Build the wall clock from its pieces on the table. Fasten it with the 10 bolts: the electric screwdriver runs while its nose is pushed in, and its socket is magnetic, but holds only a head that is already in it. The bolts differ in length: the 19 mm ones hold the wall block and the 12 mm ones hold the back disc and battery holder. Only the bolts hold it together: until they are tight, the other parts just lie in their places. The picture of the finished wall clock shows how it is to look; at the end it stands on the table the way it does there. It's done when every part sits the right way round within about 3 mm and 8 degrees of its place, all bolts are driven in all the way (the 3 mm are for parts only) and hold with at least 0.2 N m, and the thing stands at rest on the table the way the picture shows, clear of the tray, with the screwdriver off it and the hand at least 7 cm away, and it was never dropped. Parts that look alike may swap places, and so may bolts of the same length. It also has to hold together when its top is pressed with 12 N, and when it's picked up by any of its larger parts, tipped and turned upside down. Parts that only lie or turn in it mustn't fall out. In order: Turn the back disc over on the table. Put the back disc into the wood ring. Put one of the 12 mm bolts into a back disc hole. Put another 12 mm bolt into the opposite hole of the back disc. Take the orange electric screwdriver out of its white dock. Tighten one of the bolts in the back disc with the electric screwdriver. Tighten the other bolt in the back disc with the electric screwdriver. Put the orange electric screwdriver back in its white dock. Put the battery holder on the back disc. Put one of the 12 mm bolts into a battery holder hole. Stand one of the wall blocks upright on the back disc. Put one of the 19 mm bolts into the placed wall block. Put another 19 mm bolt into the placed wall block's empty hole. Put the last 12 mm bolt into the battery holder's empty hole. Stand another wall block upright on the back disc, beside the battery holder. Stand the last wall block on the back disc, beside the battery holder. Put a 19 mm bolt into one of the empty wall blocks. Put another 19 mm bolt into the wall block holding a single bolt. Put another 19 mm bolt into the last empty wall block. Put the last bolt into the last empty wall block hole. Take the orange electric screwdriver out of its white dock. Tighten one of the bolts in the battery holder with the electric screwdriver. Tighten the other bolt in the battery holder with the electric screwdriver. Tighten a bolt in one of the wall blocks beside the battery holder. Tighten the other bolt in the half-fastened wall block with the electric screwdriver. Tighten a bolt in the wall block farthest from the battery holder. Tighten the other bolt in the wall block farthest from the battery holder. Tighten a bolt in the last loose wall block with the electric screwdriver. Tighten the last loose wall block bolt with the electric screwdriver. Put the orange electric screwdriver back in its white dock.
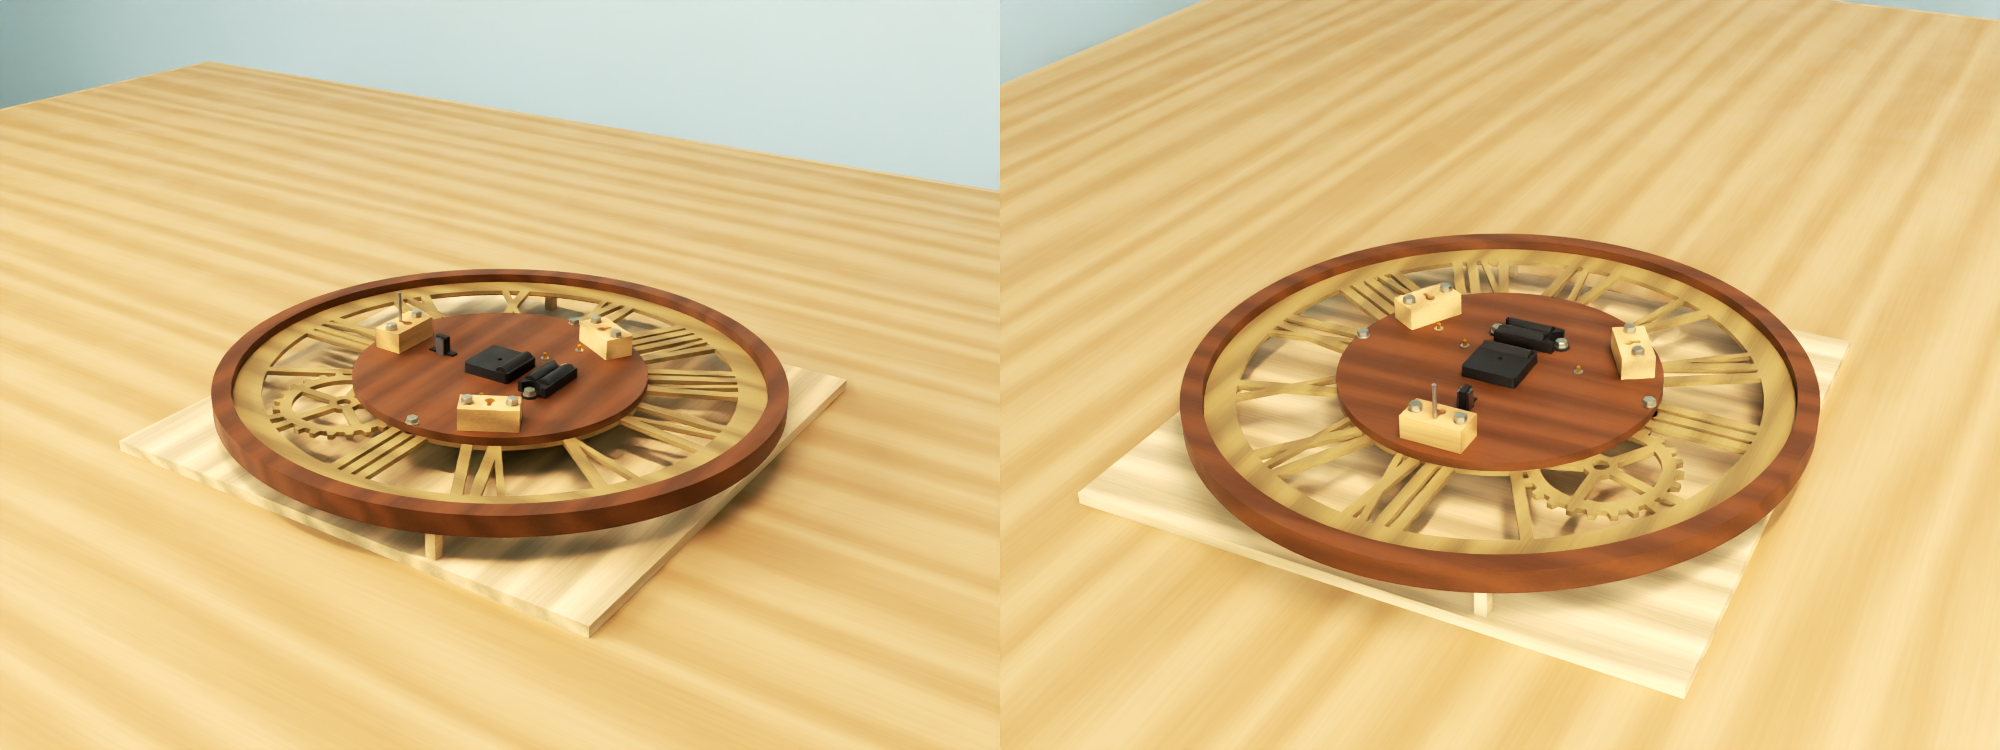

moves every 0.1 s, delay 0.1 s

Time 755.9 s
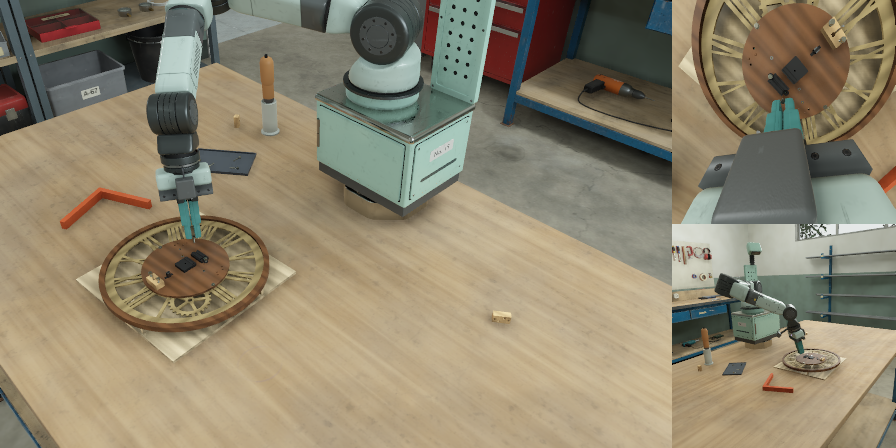C538 R438683473508596474405500470006e441591562

R499504499
hold
hold
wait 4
R500501500
hold
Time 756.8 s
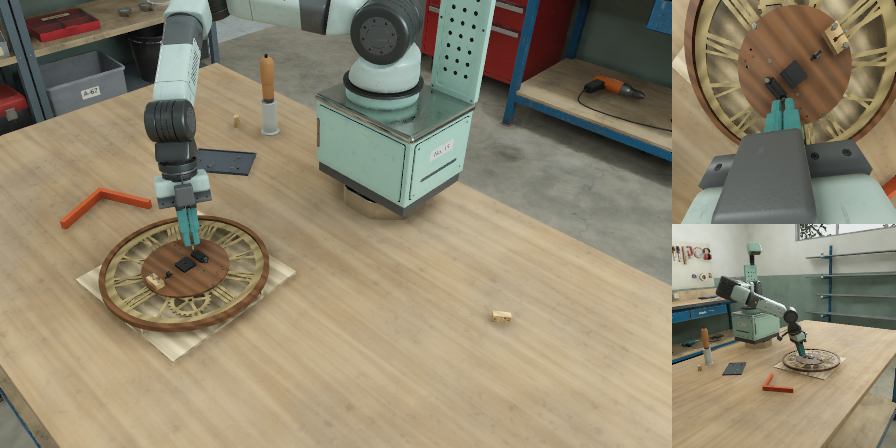C538 R437685472509596473405499468006e440593561

R500500500
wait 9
R500501500
R500503500
R500505500
R500506500
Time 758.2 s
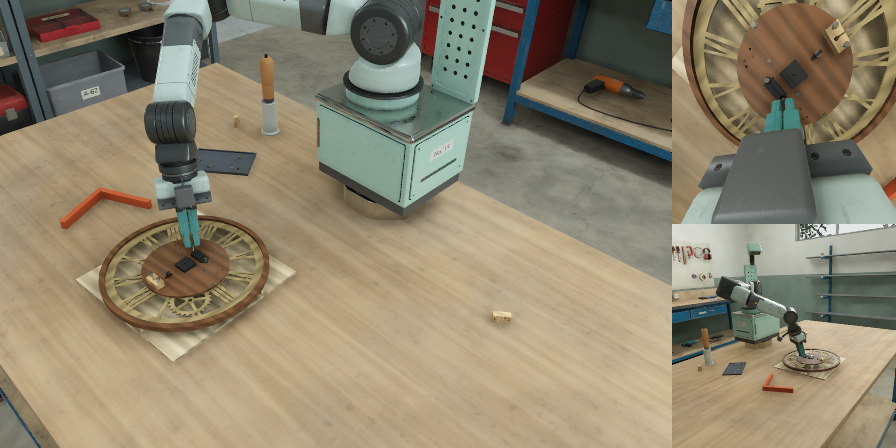C538 R437686472509596473405499468006e440594561

R500505500e500507501
R500504500
hold
R500502500
hold
